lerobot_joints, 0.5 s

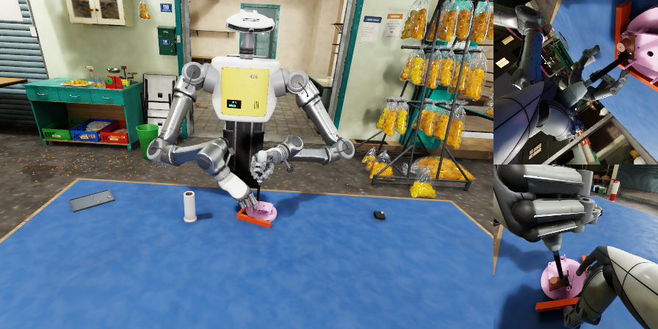R joints 32 22 -43 110 55 -75 30, 511 41 55, -44 27 -86, 70 70 -14, 43, tips 12 10 131, 16 91 132, 7 47 80, -11 44 71. L joints 13 42 -50 129 -15 -29 -40, 558 84 187, 99 -9 -10, 10 99 10, 0, tips 18 -47 133, 18 -60 134, 7 -42 81, -10 -39 76. Torso joints 714. Base. Camera 1391 39 628, -90 -1 -43, -3 100 5
{"right_j1.pos": 31.9, "right_j2.pos": 22.2, "right_j3.pos": -42.6, "right_j4.pos": 109.8, "right_j5.pos": 55.3, "right_j6.pos": -75.4, "right_j7.pos": 29.7, "right_grip.pos": 41, "right_thumb_x.pos": 12.3, "right_thumb_y.pos": 10.2, "right_thumb_z.pos": 130.9, "right_index_x.pos": 16.0, "right_index_y.pos": 91.2, "right_index_z.pos": 132.4, "right_middle_x.pos": 7.1, "right_middle_y.pos": 46.8, "right_middle_z.pos": 80.4, "right_ring_x.pos": -10.6, "right_ring_y.pos": 43.5, "right_ring_z.pos": 71.1, "left_j1.pos": 12.9, "left_j2.pos": 41.7, "left_j3.pos": -49.6, "left_j4.pos": 128.9, "left_j5.pos": -14.8, "left_j6.pos": -28.8, "left_j7.pos": -40.2, "left_grip.pos": 0, "left_thumb_x.pos": 18.0, "left_thumb_y.pos": -46.9, "left_thumb_z.pos": 133.1, "left_index_x.pos": 17.6, "left_index_y.pos": -59.8, "left_index_z.pos": 134.2, "left_middle_x.pos": 6.8, "left_middle_y.pos": -42.4, "left_middle_z.pos": 80.7, "left_ring_x.pos": -10.1, "left_ring_y.pos": -38.9, "left_ring_z.pos": 76.3, "t1.pos": 714.2, "forward.pos": 0.0, "left.pos": 0.0, "turn_left.pos": 0.0}

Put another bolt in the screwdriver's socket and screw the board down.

{"right_j1.pos": 31.9, "right_j2.pos": 22.2, "right_j3.pos": -42.6, "right_j4.pos": 109.8, "right_j5.pos": 55.3, "right_j6.pos": -75.4, "right_j7.pos": 29.7, "right_grip.pos": 41, "right_thumb_x.pos": 12.3, "right_thumb_y.pos": 10.8, "right_thumb_z.pos": 130.9, "right_index_x.pos": 15.9, "right_index_y.pos": 91.0, "right_index_z.pos": 131.7, "right_middle_x.pos": 7.1, "right_middle_y.pos": 46.8, "right_middle_z.pos": 80.1, "right_ring_x.pos": -10.6, "right_ring_y.pos": 43.8, "right_ring_z.pos": 70.4, "left_j1.pos": 14.2, "left_j2.pos": 42.6, "left_j3.pos": -50.0, "left_j4.pos": 130.7, "left_j5.pos": -13.8, "left_j6.pos": -31.0, "left_j7.pos": -39.7, "left_grip.pos": 0, "left_thumb_x.pos": 17.9, "left_thumb_y.pos": -49.9, "left_thumb_z.pos": 132.2, "left_index_x.pos": 18.0, "left_index_y.pos": -56.2, "left_index_z.pos": 133.0, "left_middle_x.pos": 7.5, "left_middle_y.pos": -43.2, "left_middle_z.pos": 76.5, "left_ring_x.pos": -10.2, "left_ring_y.pos": -42.4, "left_ring_z.pos": 69.0, "t1.pos": 714.3, "forward.pos": 0.0, "left.pos": 0.0, "turn_left.pos": 0.0}
